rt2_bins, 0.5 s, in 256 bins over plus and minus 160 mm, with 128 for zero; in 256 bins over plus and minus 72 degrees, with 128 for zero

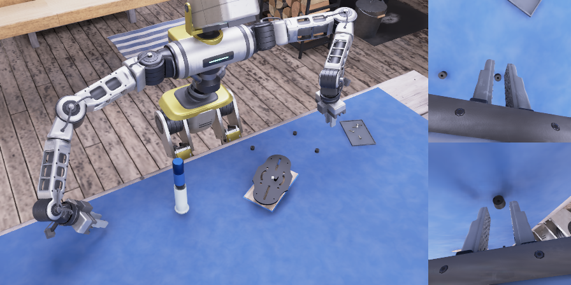R 302 -531 791, -15 60 -79, -97 -24 0, 27. L 351 338 883, 1 24 -97, 100 -5 0, 15. Base. Camera 1171 -601 1854, -65 36 -68, 48 88 0

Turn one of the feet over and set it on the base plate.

0 128 127 121 128 128 129 197 128 128 128 128 128 128 220 128 128 128
